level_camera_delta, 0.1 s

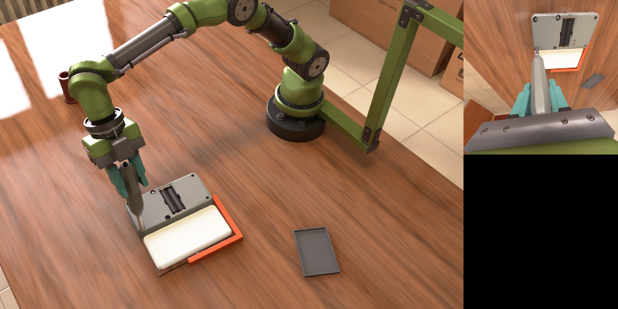R -191 710 535, 23 93 -28, 78 0 63, 34. Camera 912, 0 76 65, 100 0 0

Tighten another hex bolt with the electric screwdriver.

R500504500501500500490
